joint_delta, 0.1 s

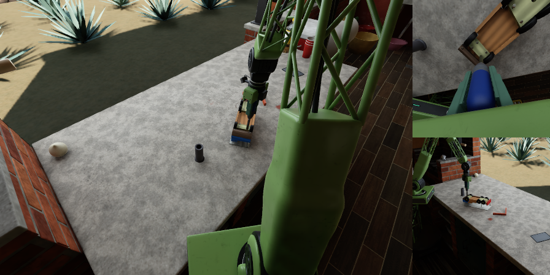R joints 10 23 128 -1 30 -47, 625 -106 196, -2 -1 -100, 61 -79 -1, 33. Torso joints 580. Base. Head -8 48. Camera 18 184 740, 66 -9 -74, -14 -99 0

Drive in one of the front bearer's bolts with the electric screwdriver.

R499503501496495505467 E501500
